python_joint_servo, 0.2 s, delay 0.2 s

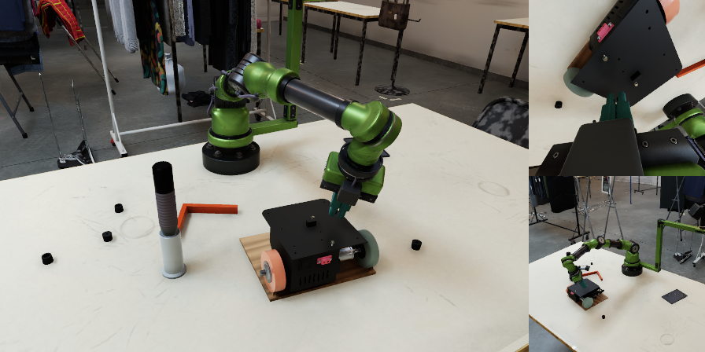R joints 18 65 51 42 -85 137 4, 503 0 135, -39 10 -92, -64 -75 18, 6. Camera 999 -427 557, -77 42 -49, 47 88 2
arm.servo_j([0.322, 1.128, 0.882, 0.725, -1.484, 2.394, 0.070])
arm.gripper.move(0.006)

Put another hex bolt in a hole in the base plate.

arm.servo_j([0.405, 1.207, 0.883, 0.580, -1.416, 2.388, -0.058])
arm.gripper.move(0.000)
